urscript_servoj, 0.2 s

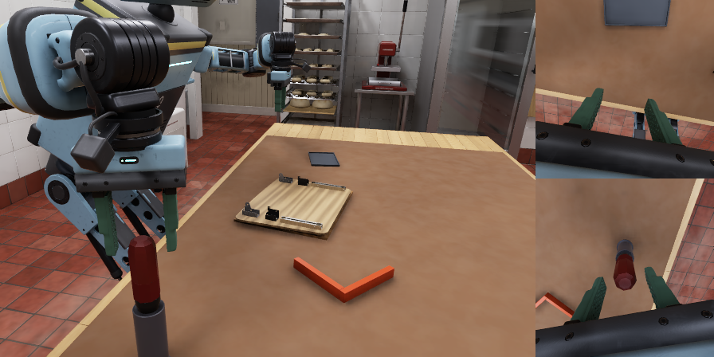R joints 127 81 -89 62 87 -98 49, 431 -699 192, 0 0 -100, -92 -38 0, 56. L joints 100 62 -59 127 92 -107 62, 406 285 182, 0 0 -100, -1 -100 0, 60. Torso joints 374. Base. Camera 662 -1072 426, -20 92 -35, 98 22 2
servoj([2.2242, 1.4080, -1.5559, 1.0905, 1.5244, -1.7151, 0.8571]) # right
rq_move(124) # right
servoj([1.7494, 1.0779, -1.0247, 2.2134, 1.5973, -1.8629, 1.0857]) # left
rq_move(115) # left
set_torso([0.374])
set_base([0.000, 0.000, 0.0000])

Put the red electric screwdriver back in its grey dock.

servoj([2.2701, 1.3841, -1.5244, 1.0572, 1.4877, -1.7933, 0.8417]) # right
servoj([1.7350, 1.0786, -1.0336, 2.2115, 1.5845, -1.8521, 1.0809]) # left
set_torso([0.380])
